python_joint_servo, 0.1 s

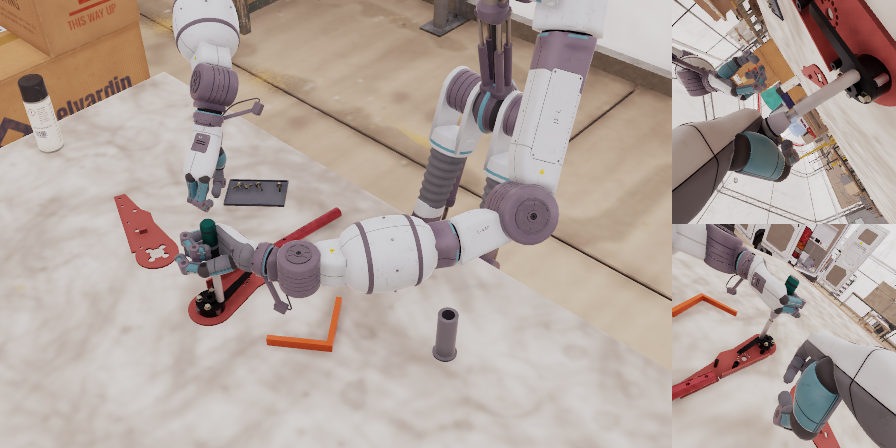R joints 84 62 -100 113 42 -40 48, 619 -236 884, 0 0 -100, 91 42 0, 6, tips 24 40 133, 26 77 135, 9 55 92. L joints 44 17 -41 75 -54 33 -1, 816 -98 942, 88 -47 2, 47 88 -6, 0, tips 47 -77 128, 29 -52 80, 8 -50 80. Torso joints 546. Base. Camera 1337 900 1970, -52 -54 -66, -70 71 -3
right.servo_j([1.459, 1.090, -1.752, 1.978, 0.729, -0.698, 0.835])
right.gripper.move(0.006)
right.move_thumb(0.024, 0.040, 0.133)
right.move_index(0.026, 0.077, 0.135)
right.move_middle(0.009, 0.055, 0.092)
left.servo_j([0.761, 0.291, -0.709, 1.305, -0.945, 0.579, -0.022])
left.gripper.move(0.000)
left.move_thumb(0.047, -0.077, 0.128)
left.move_index(0.029, -0.052, 0.080)
left.move_middle(0.008, -0.050, 0.080)
torso.move(0.546)
base.move(0.000, 0.000, 0.000)

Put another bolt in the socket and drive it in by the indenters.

right.servo_j([1.459, 1.090, -1.752, 1.977, 0.729, -0.697, 0.835])
right.move_thumb(0.024, 0.039, 0.133)
right.move_middle(0.009, 0.055, 0.093)
left.servo_j([0.757, 0.282, -0.698, 1.294, -0.939, 0.599, -0.046])
left.move_thumb(0.046, -0.080, 0.126)
left.move_index(0.030, -0.059, 0.073)
left.move_middle(0.008, -0.051, 0.079)
